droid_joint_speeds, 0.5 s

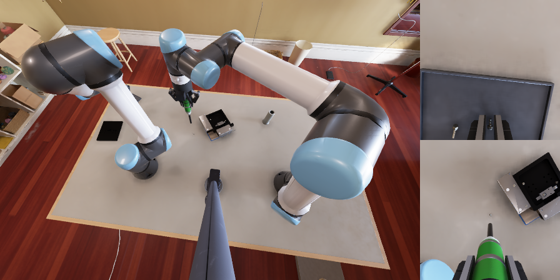R joints 55 18 74 93 91 55, 318 169 318, 3 1 -100, 0 -100 -1, 31. L joints -44 20 115 135 90 29, 531 690 44, 1 -1 -100, 96 -29 1, 8. Camera -100 7 842, 42 5 -91, 12 -99 0

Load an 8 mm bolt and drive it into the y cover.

[0.00, 0.00, 0.00, 0.00, 0.00, 0.00, 1.00, 0.00, 0.06, 0.01, 0.07, 0.00, 0.02, 0.89]
